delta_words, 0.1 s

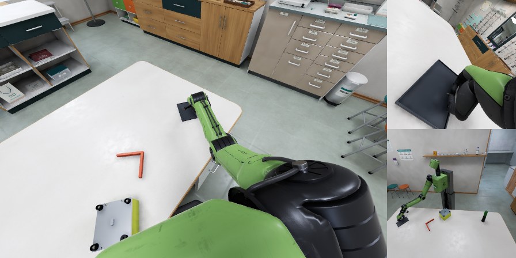R -4 672 598, 9 99 5, -31 -2 95, 1, tips 17 35 106, 18 59 107, 6 44 74, -10 40 66. Base. Head -22 56. Camera 1435, 0 83 56, 100 0 0

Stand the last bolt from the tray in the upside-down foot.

R down 2 away 1 open 1t500500500i500500500m500500500r500500500 B500500500 E500499
